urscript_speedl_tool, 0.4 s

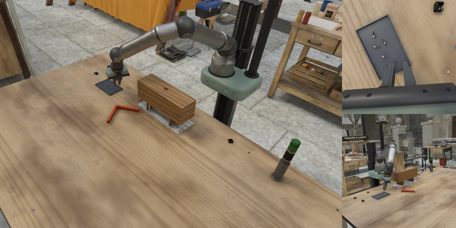R -267 811 1213, -14 95 28, 89 0 45, 16. Base. Camera 1620, 4 65 76, 100 -6 0

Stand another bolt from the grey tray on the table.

speedl(in_tool([-0.001, -0.030, -0.002, -0.03, 0.03, 0.07]), a=5)
rq_move(227)
set_base([0.000, 0.000, 0.000])
